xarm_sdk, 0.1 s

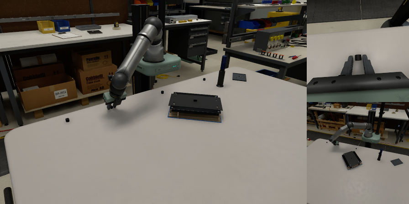R 330 -490 17, -55 1 -84, 0 100 1, 25. Base. Camera 1297 -916 576, -72 52 -46, 59 81 1
arm.set_servo_cartesian([330.1, -490.0, 16.7, 179.5, -33.1, -179.8])
arm.set_gripper_position(194)
base.move(0.0, 0.0, 0.0)

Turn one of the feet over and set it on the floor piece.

arm.set_servo_cartesian([326.6, -489.9, 21.0, 179.6, -15.9, -179.9])
base.move(0.1, 0.1, 0.0)
